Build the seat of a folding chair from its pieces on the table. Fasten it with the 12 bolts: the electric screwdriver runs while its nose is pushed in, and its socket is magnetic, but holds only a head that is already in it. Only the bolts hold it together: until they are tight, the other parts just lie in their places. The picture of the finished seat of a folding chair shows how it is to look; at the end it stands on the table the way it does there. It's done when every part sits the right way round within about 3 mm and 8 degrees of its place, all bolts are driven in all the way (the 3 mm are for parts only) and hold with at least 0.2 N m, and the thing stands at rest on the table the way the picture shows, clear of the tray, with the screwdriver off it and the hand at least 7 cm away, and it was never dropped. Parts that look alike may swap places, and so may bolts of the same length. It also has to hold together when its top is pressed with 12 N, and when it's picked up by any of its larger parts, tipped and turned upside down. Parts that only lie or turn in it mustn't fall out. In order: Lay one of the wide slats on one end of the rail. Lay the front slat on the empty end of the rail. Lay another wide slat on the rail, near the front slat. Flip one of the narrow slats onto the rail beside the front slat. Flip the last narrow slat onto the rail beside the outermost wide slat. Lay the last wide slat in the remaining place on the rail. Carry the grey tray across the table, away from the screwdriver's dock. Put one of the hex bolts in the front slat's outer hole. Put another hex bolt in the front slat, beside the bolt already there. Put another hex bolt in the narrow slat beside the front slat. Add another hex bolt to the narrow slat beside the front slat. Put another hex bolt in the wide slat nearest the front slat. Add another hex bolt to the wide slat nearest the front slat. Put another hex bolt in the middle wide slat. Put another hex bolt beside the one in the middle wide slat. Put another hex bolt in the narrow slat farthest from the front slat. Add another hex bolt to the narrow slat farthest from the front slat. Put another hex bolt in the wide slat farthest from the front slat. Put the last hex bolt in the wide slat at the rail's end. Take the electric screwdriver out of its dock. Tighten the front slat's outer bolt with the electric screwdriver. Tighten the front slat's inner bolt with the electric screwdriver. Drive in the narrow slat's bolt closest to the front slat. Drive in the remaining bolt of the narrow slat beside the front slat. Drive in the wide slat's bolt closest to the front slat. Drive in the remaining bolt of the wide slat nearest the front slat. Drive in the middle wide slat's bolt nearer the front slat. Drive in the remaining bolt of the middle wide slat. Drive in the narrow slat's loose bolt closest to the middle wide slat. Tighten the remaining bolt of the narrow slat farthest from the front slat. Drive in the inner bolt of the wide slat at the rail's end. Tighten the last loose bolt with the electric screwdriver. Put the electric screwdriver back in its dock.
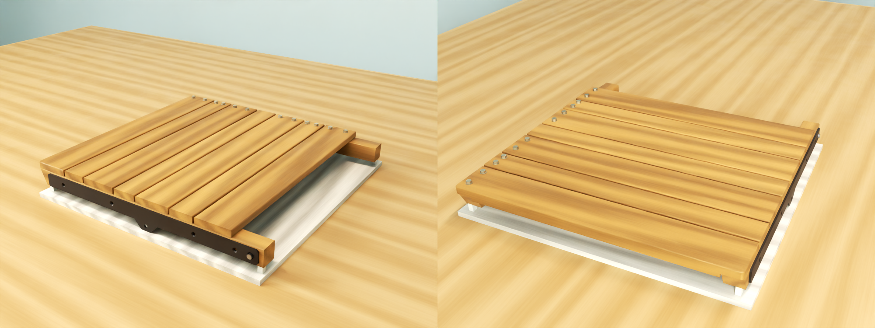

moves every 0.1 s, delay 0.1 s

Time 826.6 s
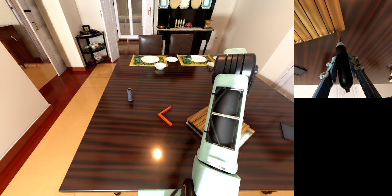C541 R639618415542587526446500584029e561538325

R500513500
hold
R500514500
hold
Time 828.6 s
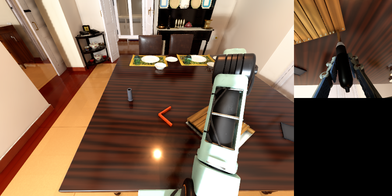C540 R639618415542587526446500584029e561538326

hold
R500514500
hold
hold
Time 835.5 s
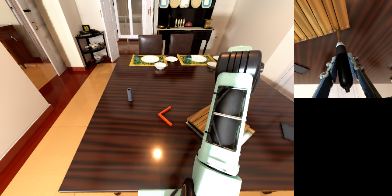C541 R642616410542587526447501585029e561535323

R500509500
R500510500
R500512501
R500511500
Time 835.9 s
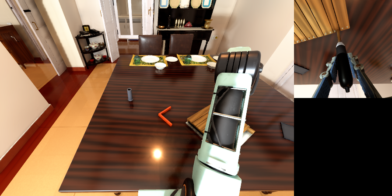C541 R642617410542587526446500584029e561536324

R500511500
R500512500
hold
R500513500
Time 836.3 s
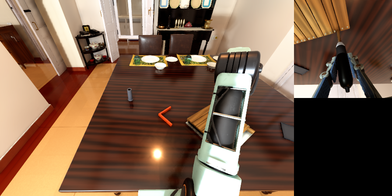C541 R642617410542587526446500584029e562536324

hold
hold
hold
R500514500
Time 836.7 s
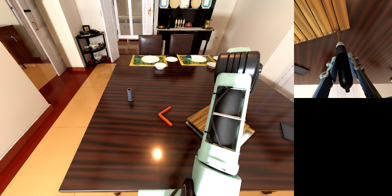C541 R642617410542587526446500584029e562536324

hold
hold
hold
hold
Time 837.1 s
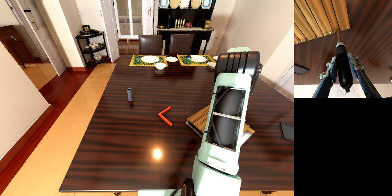C540 R642618410542587526446500584029e562536324

hold
R500514501
hold
hold
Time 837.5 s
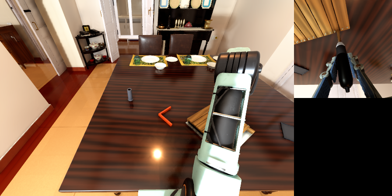C540 R642618411542587526446501584029e562536324

R500514500
hold
hold
hold
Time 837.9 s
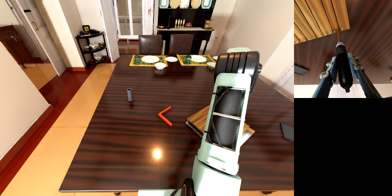C540 R642618411542587526446501584029e562536324

R501514500
hold
R500514500
hold
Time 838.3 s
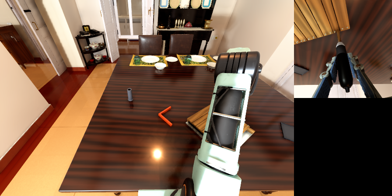C540 R642618410542587526446500584029e562536324

R500515500
hold
hold
hold
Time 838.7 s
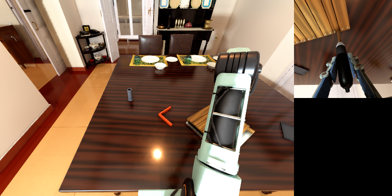C540 R642618410542587526446500584029e562536324

hold
hold
hold
hold
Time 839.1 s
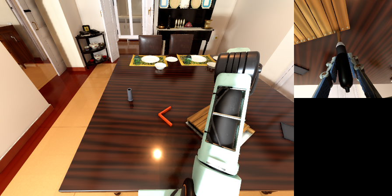C540 R642618410542587526446500584029e562536324

hold
hold
hold
R500515501
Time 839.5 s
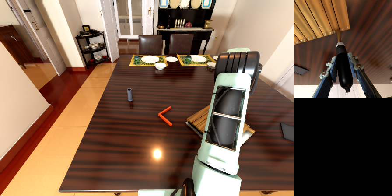C540 R642618410542587526446500584029e562536324

hold
hold
hold
hold
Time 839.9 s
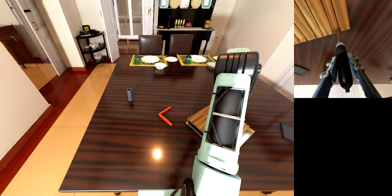C540 R642618411542587526446501584029e562536324

hold
hold
hold
hold
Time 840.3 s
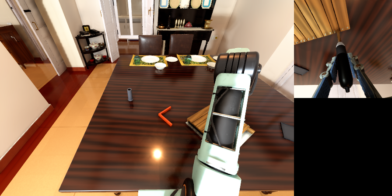C540 R642619411542587526446501584029e562536324

hold
hold
R501515500
hold
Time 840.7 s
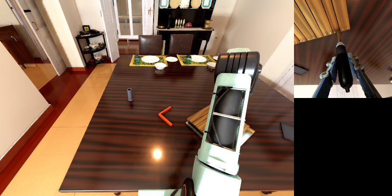C540 R642619411542587526446501584029e562536324

hold
hold
hold
hold
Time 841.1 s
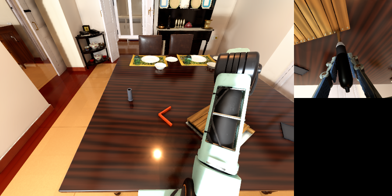C540 R642619411542587526446501584029e562536324

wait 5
R500510500
R500502501
R501494500
R501490498
R503490495
